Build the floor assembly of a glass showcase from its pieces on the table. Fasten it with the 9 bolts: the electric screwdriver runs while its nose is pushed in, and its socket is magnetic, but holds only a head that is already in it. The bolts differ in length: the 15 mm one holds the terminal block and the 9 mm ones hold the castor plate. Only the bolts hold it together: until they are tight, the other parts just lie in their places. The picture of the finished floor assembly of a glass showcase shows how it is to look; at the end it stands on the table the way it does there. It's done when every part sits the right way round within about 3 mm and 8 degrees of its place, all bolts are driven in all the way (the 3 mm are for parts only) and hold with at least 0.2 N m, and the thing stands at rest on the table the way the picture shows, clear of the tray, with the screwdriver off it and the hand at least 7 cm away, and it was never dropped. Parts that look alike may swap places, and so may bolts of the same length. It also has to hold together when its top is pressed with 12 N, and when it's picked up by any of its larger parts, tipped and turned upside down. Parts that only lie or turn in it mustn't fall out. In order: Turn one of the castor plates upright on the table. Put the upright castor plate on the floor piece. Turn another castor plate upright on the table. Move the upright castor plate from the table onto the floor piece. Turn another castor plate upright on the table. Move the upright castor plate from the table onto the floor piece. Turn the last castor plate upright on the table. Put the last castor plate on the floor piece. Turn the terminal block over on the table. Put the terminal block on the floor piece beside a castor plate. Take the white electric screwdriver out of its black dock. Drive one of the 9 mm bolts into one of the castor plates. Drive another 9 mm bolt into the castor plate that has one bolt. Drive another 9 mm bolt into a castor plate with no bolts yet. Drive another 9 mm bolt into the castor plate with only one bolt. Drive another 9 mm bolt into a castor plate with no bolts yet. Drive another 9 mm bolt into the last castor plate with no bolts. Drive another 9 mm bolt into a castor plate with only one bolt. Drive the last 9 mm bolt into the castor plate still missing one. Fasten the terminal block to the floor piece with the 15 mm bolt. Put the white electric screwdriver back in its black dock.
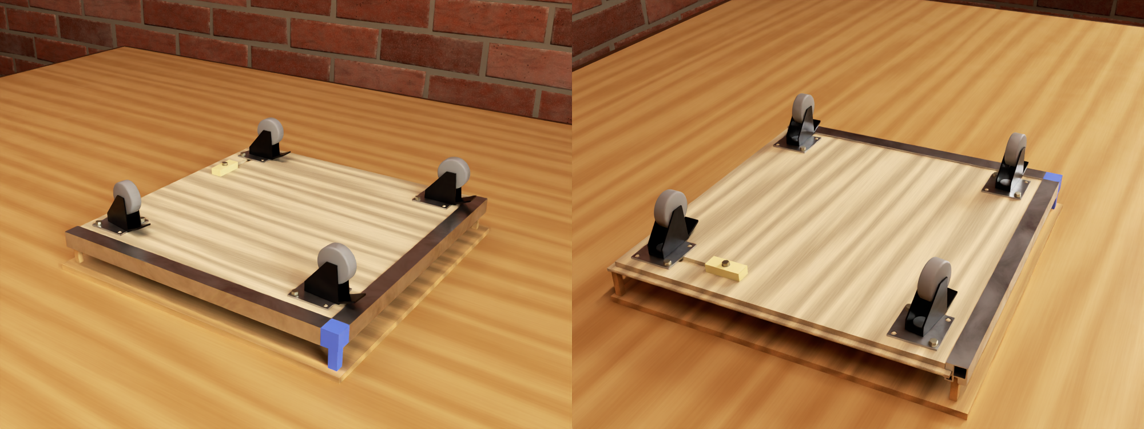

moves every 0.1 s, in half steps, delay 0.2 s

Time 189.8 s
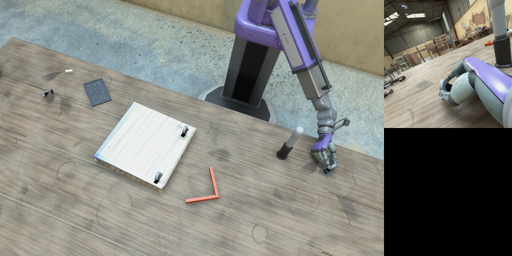C558 R662768377535541416415476453011t515523622i516566623m507533570r492529564l483531557e655742449

Rt500500499i500501500r500500499
Rt500499500i500501500
Rt500496500i500505500m500500501r500500501
Rt500493500i499511500m500502505r500500505l499501504
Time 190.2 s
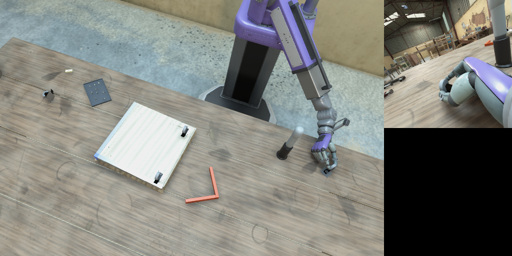C558 R662768377535541416415476453013t515522622i516568623m507533570r492529565l483531557e655742449

Rm500501510r499501509l499500508
Rt500497500i499505500m500500509l499500510
Rt500501500i500501500m499502509r499502507l500501507
Rt500501500r500501503l500501505
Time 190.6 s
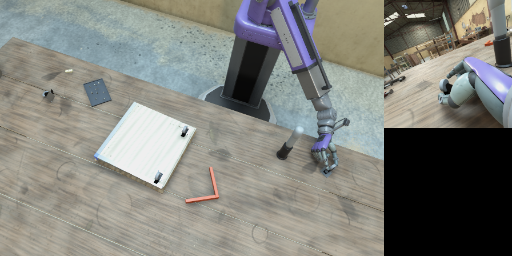C558 R662768377535541416415476453025t515516622i515579623m507533579r492530573l482531564e655742449

Rm499503505r500501503l500501504
hold
Rm500501502
Rm500500502
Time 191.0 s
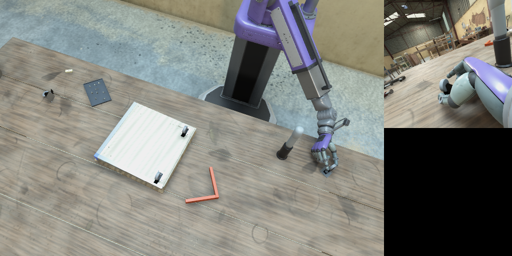C558 R662768377535541416415476453026t515517622i515579623m506536586r491531578l482532570e655742449

hold
Rl500500501
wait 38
R498496504
R495490508
R493480517
R490472527
R483466535
